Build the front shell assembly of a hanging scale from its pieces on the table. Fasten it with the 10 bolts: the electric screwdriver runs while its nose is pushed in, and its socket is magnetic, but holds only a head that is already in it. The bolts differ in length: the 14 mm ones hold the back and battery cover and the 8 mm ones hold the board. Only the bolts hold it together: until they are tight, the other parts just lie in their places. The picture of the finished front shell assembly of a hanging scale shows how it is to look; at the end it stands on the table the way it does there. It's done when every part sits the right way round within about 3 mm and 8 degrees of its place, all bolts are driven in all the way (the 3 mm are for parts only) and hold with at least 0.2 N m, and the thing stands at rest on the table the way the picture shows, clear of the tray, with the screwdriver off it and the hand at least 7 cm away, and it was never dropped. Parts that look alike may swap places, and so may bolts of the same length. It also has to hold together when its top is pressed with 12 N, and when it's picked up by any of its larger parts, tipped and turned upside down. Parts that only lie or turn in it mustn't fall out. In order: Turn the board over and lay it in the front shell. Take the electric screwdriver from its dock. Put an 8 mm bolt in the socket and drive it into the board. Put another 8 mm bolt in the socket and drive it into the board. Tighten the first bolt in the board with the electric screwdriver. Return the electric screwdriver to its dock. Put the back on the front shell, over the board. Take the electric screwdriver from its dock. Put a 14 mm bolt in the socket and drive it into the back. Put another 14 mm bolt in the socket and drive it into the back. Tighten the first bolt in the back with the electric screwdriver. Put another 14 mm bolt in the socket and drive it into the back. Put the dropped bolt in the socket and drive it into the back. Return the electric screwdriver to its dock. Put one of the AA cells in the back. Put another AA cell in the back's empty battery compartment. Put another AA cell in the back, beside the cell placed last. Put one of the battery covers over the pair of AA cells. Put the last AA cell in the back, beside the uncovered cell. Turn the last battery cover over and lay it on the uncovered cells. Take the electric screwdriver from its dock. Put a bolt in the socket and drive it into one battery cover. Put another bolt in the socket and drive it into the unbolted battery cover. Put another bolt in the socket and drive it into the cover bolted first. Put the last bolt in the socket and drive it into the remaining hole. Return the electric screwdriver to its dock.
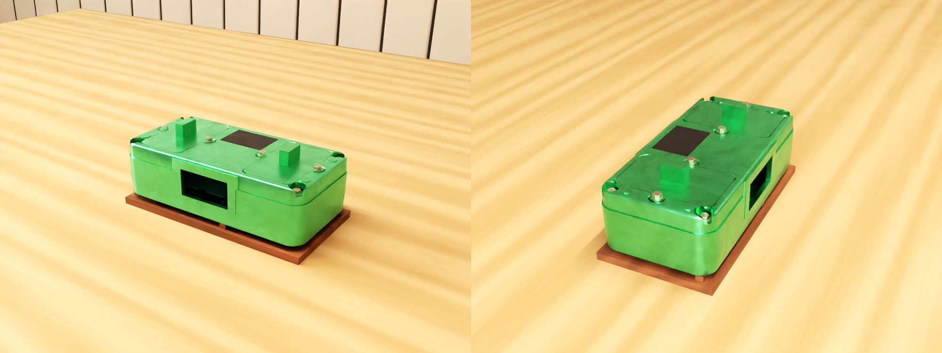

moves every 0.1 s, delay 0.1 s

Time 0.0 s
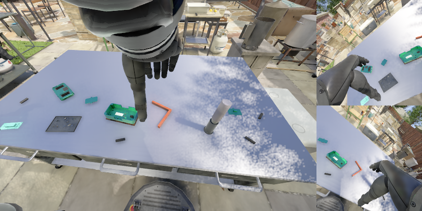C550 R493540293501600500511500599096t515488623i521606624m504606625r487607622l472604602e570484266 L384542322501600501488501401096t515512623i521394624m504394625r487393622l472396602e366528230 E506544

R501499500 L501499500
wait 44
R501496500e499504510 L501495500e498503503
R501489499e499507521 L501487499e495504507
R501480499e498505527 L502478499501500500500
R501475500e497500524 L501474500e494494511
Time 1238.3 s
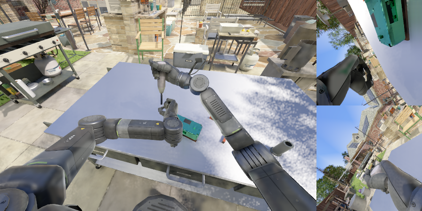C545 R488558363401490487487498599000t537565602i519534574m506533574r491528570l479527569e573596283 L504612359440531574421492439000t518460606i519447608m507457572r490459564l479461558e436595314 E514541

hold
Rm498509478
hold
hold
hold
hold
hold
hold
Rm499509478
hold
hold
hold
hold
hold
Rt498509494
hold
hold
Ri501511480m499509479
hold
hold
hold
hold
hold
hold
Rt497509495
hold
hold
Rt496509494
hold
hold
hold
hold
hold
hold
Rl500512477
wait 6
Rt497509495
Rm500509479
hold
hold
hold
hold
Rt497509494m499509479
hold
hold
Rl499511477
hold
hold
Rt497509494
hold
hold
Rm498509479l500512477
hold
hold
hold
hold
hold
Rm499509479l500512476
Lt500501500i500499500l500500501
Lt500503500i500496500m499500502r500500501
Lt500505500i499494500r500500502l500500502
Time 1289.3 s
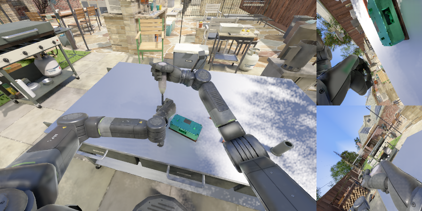C545 R490558358412487455455495589000t537565602i519534574m505533573r491528570l479527569e566592287 L504610360465532588407495464000t517460606i519447608m507456565r490458559l479459553e421591313 E514541

Lt500502500i500498500
Rl500512478 Lt500503500i500497500
Lt500504500i500496500m500500501r500500501l500500501
Lt500504500i499496500m500501505r500500502
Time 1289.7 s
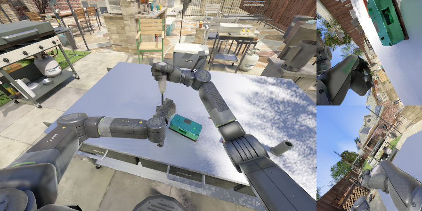C545 R490558358412487455455495589000t537565602i519534574m505533573r491528570l479527569e566592287 L504611360465532588407495464000t517462606i519444608m507456565r490458559l479459553e421591312 E514541

Li499497500m500500506r500499503l500500503
Lm500500506r500499503l500502505
Lm500500504r500500502l501502503
Lr500500502l500501503
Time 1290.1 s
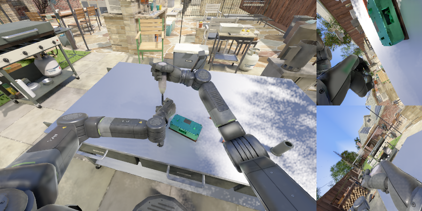C545 R490558358412487455455495589000t537565602i519534574m505533573r491528570l479527569e566592287 L504611360465532588407495464002t517465606i518441608m507456572r490457562l478460557e421591312 E514541

Rr499514479 Lm500500502
Lr500501502
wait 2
Lr500501501
hold
Lr500501501
Rl499512478
hold
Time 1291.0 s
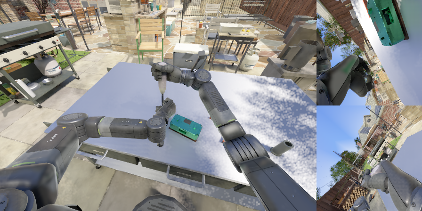C545 R490558358412487455455495589000t537565602i520534574m505533573r492528570l479527569e566592287 L504610360465532588407495464002t517465606i518441608m507456574r490460566l478460559e421591312 E514541

hold
Rr498514479
hold
hold
Ri501511479
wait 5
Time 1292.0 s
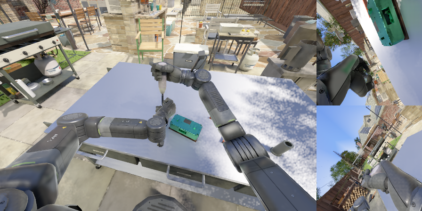C545 R490558358412487455455495589000t537565602i519534574m505533573r491528570l479527569e566592287 L504610360465532588407495464002t517465606i518441608m507456574r490460566l478460559e421591312 E514541

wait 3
Rm500509481
L501500498
L502502495
L503501489500499500500
